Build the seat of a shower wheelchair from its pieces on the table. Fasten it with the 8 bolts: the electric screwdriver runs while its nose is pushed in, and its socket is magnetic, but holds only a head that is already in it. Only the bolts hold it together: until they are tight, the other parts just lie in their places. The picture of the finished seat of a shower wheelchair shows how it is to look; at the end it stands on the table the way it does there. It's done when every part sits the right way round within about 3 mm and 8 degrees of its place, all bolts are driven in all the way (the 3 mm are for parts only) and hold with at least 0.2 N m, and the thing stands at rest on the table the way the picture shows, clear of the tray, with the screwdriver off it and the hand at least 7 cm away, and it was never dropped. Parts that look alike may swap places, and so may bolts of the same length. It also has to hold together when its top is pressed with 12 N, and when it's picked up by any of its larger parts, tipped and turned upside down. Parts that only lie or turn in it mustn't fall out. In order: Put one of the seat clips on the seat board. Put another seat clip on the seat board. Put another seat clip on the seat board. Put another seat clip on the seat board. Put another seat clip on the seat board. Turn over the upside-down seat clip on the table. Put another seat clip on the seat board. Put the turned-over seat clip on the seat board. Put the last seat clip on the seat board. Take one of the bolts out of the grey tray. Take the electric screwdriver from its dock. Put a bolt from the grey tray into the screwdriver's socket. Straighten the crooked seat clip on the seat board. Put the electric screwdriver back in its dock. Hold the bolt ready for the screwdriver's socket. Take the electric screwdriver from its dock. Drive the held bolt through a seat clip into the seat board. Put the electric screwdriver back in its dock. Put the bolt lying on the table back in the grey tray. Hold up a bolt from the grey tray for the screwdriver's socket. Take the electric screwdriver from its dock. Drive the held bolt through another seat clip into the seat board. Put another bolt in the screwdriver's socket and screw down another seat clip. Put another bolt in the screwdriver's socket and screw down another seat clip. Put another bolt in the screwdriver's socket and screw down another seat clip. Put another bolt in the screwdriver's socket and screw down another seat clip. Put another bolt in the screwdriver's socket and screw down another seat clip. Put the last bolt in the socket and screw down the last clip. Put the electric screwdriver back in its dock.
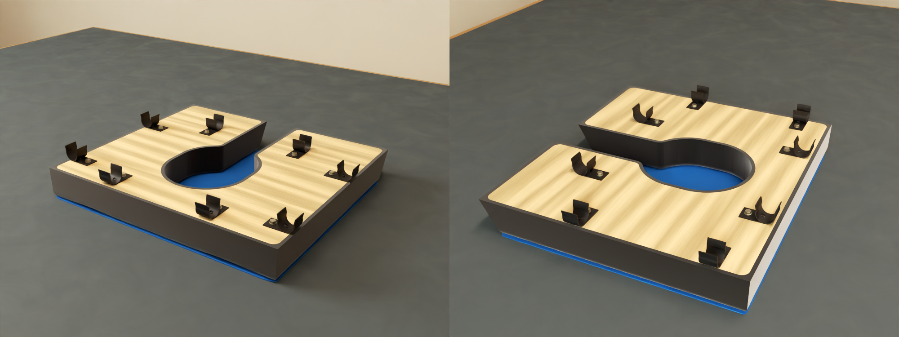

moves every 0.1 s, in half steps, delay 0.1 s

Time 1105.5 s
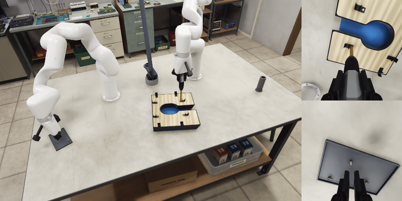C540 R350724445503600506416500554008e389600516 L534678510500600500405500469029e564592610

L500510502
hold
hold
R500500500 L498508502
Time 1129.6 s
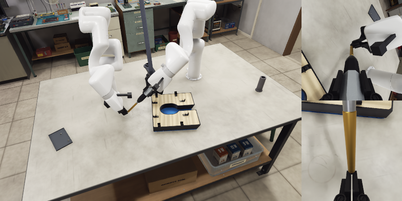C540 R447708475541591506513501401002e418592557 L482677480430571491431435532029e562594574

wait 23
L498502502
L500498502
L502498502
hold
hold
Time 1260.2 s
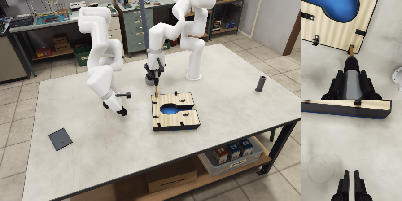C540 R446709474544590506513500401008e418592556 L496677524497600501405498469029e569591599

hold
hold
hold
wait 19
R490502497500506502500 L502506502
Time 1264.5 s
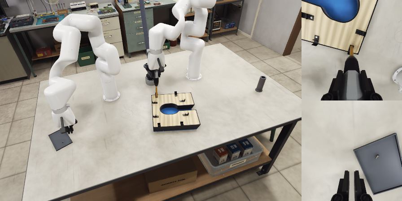C540 R363717447500600502401500489008e402594525 L496678524497600501405498469029e569591599

R442536480512536502500e448528451 L502508502
R463540487506522501500
R484534496
R500520498500500500500
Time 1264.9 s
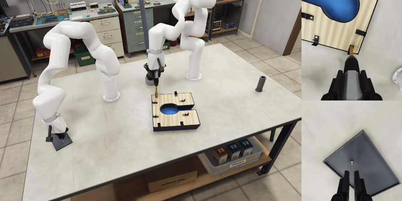C540 R357723445501600506400501502008e394599517 L496678524497600501405497469029e569591599

L500508502
hold
L500510502
hold
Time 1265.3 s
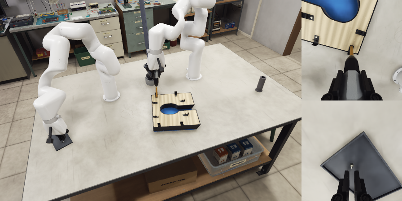C540 R357724445501600506400501502008e393599516 L496678524497600501405498469029e569591599

hold
R500500500
hold
L500508500
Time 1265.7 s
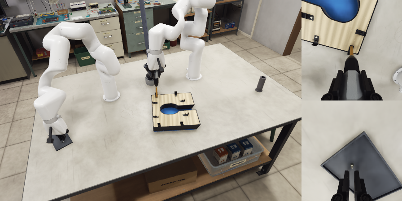C540 R357724445501600506400500502008e393599516 L496678524497600501405498469029e569591599

hold
hold
hold
hold
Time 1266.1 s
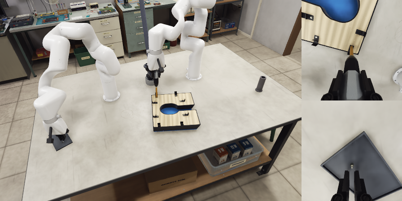C540 R357724445501600506400500502008e393599516 L496678524498600501405498469029e568591598

L501506504
hold
hold
hold
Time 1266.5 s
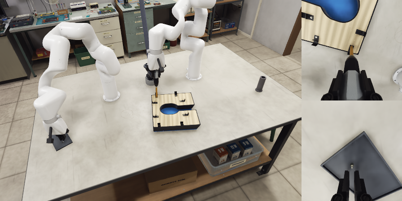C540 R357724445501600506400501502008e393599516 L496678524497600501405498469029e569591599

L500506502
hold
hold
hold
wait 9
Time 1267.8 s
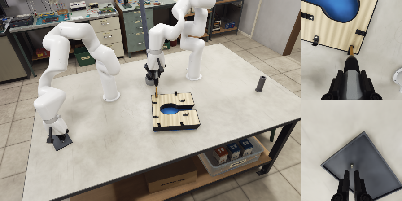C540 R357724445501600506400500502008e393599516 L496678524497600501405498469029e569591599

hold
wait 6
L500504500
L500502500
L500500500
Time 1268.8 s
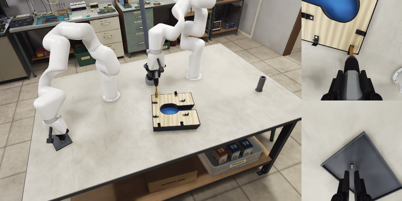C540 R357724445501600506400500502008e393599516 L496678524497600501405498469029e569591599

L502500502
hold
hold
L500502500
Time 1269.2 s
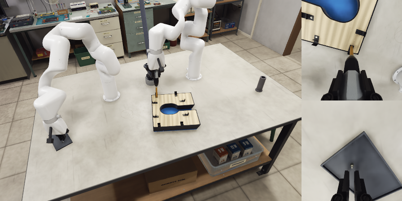C540 R357724445501600506400501502008e393599516 L496678524497600501405497469029e569591599

L500506500
L500510500
L502512500
hold
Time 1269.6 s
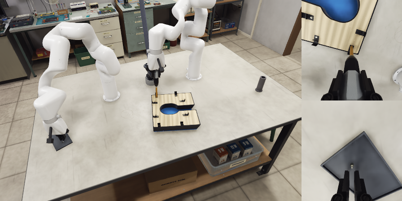C540 R357724445501600506400500502008e393599516 L496679524497600501405498469029e569591599

hold
hold
hold
hold
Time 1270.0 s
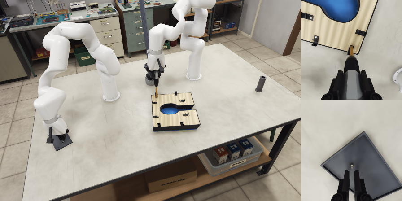C540 R357724445501600506400500502008e393599516 L496679524497600501405498469029e569591599

hold
hold
hold
hold
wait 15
